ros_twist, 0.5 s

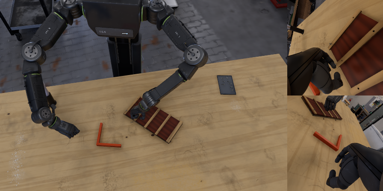R 584 -178 76, -1 0 -100, 11 99 0, 12, tips 14 22 90, 14 56 92, 5 36 62, -8 34 55, -18 33 50. L 454 158 48, 35 12 -93, 36 90 25, 5, tips 15 -27 90, 15 -52 92, 5 -36 62, -8 -34 55, -17 -33 50. Base. Camera 1049 235 1200, -55 -5 -84, -10 100 1

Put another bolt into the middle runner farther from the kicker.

right_twist: {linear: {x: -0.001, y: 0.002, z: 0.001}, angular: {x: 0.00, y: 0.00, z: 0.00}}
right_gripper: {position: 0.012}
right_thumb: {thumb_x: 0.000, thumb_y: 0.000, thumb_z: 0.000}
right_index: {index_x: 0.000, index_y: 0.000, index_z: 0.000}
right_middle: {middle_x: 0.000, middle_y: 0.000, middle_z: 0.000}
right_ring: {ring_x: 0.000, ring_y: 0.000, ring_z: 0.000}
right_little: {little_x: 0.000, little_y: 0.000, little_z: 0.000}
left_twist: {linear: {x: -0.001, y: 0.002, z: 0.000}, angular: {x: 0.01, y: 0.00, z: 0.00}}
left_gripper: {position: 0.005}
left_thumb: {thumb_x: 0.000, thumb_y: 0.000, thumb_z: 0.000}
left_index: {index_x: 0.000, index_y: 0.000, index_z: 0.000}
left_middle: {middle_x: 0.000, middle_y: 0.000, middle_z: 0.000}
left_ring: {ring_x: 0.000, ring_y: 0.000, ring_z: 0.000}
left_little: {little_x: 0.000, little_y: 0.000, little_z: 0.000}
cmd_vel: {linear: {x: 0.005, y: -0.035}, angular: {z: -0.142}}
